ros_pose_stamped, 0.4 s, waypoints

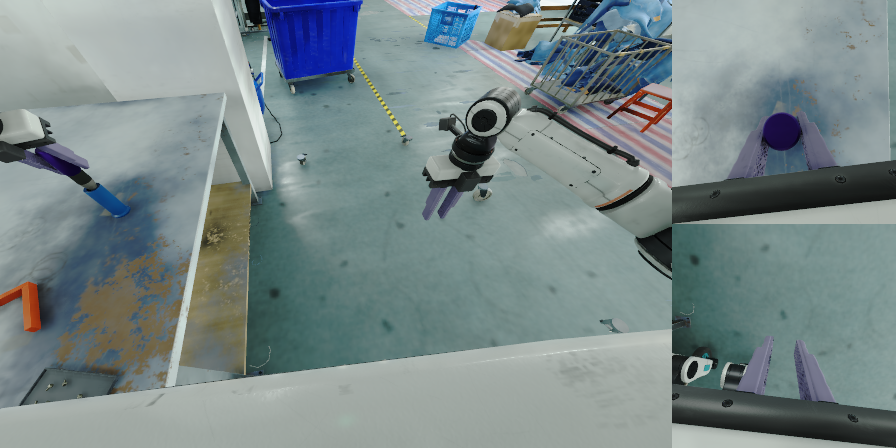R 472 -294 80, 0 0 -100, 3 -100 0, 30. L 645 592 166, 47 16 -87, 33 -94 1, 37. Base. Head -6 54. Camera 143 -7 525, 58 -6 -81, -10 -99 0
right_pose: {position: {x: 0.4725, y: -0.2945, z: 0.0797}, orientation: {x: -1.000, y: -0.016, z: -0.001, w: 0.001}}
right_gripper: {position: 0.0304}
left_pose: {position: {x: 0.6452, y: 0.5917, z: 0.1659}, orientation: {x: -0.952, y: -0.165, z: -0.254, w: 0.041}}
left_gripper: {position: 0.0374}
base: {forward: 0.0000, left: 0.0000, turn_left: 0.000}
head: {pan: -0.105, tilt: 0.942}

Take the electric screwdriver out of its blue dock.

right_pose: {position: {x: 0.4722, y: -0.2949, z: 0.0792}, orientation: {x: -1.000, y: -0.016, z: -0.001, w: 0.001}}
left_pose: {position: {x: 0.6443, y: 0.5913, z: 0.2144}, orientation: {x: -0.951, y: -0.165, z: -0.256, w: 0.042}}
left_gripper: {position: 0.0010}
